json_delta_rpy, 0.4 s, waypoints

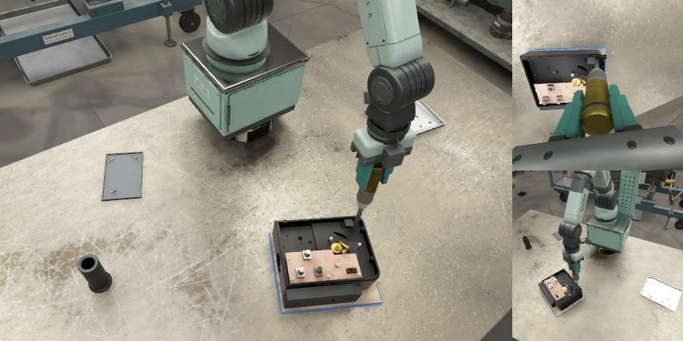R 459 -13 241, 13 5 -99, 31 95 8, 34. Camera 662 -489 829, -46 40 -80, 57 82 8

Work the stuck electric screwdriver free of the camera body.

{"arm": {"position": {"x": -7.0, "y": 0.1, "z": -0.1}, "rotation": {"roll": 0.4, "pitch": -2.1, "yaw": -0.3}, "grip": 0.00}}
